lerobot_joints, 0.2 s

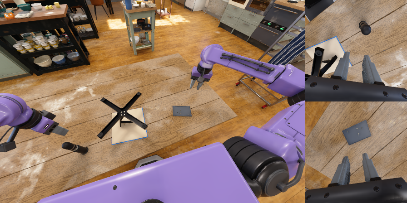R joints 137 74 43 109 -48 -102 91, 460 -381 285, 1 0 -100, 50 86 1, 31. L joints 136 93 52 131 -46 -116 42, 373 343 295, 3 -4 -100, 59 81 -2, 32. Torso joints 806. Base. Camera 119 -19 750, 54 -15 -83, -27 -96 0
{"right_j1.pos": 136.7, "right_j2.pos": 74.3, "right_j3.pos": 42.9, "right_j4.pos": 109.0, "right_j5.pos": -48.1, "right_j6.pos": -102.0, "right_j7.pos": 91.1, "right_grip.pos": 33, "left_j1.pos": 136.5, "left_j2.pos": 92.5, "left_j3.pos": 51.9, "left_j4.pos": 130.5, "left_j5.pos": -45.9, "left_j6.pos": -116.5, "left_j7.pos": 42.1, "left_grip.pos": 34, "t1.pos": 806.1, "forward.pos": 0.0, "left.pos": 0.0, "turn_left.pos": 0.0}

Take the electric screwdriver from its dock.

{"right_j1.pos": 136.3, "right_j2.pos": 74.4, "right_j3.pos": 42.8, "right_j4.pos": 109.0, "right_j5.pos": -48.7, "right_j6.pos": -101.4, "right_j7.pos": 90.8, "right_grip.pos": 33, "left_j1.pos": 131.2, "left_j2.pos": 100.6, "left_j3.pos": 55.7, "left_j4.pos": 131.8, "left_j5.pos": -48.4, "left_j6.pos": -122.6, "left_j7.pos": 47.6, "left_grip.pos": 34, "t1.pos": 809.0, "forward.pos": 0.1, "left.pos": 0.0, "turn_left.pos": 0.0}
